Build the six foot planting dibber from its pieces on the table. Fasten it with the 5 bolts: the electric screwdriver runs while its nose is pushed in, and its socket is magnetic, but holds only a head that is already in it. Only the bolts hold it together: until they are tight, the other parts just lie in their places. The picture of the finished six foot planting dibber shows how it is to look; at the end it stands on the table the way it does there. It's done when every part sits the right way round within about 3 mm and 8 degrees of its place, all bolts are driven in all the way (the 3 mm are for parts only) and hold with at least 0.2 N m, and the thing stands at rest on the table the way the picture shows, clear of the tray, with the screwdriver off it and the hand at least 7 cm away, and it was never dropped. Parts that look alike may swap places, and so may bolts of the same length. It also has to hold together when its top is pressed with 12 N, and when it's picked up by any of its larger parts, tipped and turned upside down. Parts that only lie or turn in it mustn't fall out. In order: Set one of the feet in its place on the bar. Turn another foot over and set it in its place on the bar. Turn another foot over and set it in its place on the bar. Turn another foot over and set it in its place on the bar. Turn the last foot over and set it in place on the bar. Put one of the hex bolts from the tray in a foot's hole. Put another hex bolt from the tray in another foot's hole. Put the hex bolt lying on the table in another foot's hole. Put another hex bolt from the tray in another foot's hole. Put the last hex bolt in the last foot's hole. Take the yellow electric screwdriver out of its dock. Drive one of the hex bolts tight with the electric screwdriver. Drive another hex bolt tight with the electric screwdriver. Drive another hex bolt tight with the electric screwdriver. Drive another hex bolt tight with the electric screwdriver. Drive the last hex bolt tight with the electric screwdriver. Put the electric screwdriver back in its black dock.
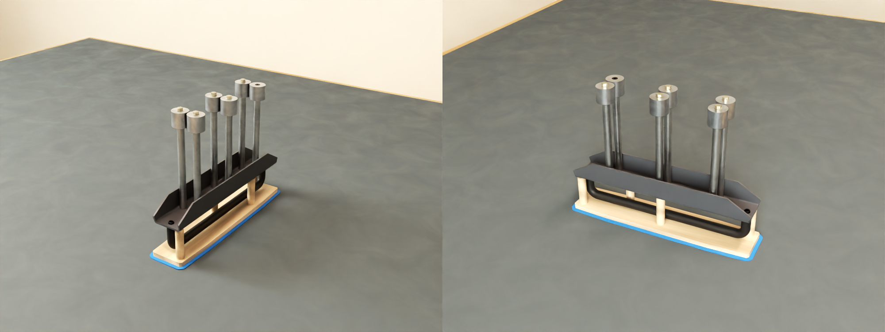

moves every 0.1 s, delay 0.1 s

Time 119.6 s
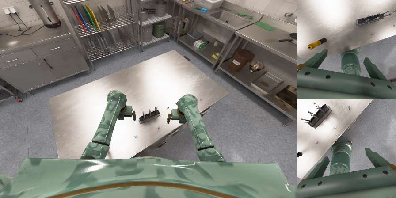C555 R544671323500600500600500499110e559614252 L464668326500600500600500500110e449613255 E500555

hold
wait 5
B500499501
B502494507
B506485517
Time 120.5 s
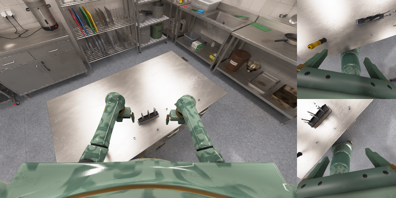C554 R544670324500600500600500500110e559614253 L464668326500600500600500500110e450613255 E500555

B510474528
B514465539
B518456549
B522449557
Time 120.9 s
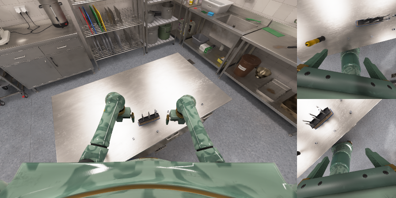C554 R544671324500600500600500500110e557614251 L464668325500600500600500500110e447613255 E500555

B524444563
B526441567
L500500501 B526439569
B526439569
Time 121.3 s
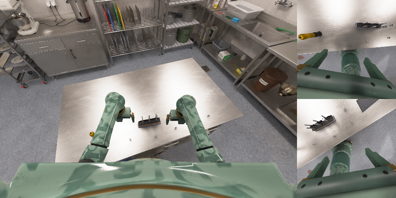C554 R544671324500600500600500500110e559614253 L463668325500600500600500500110e449613255 E500555

B525441566
B524445561
B521451555
R498499500 B517459547
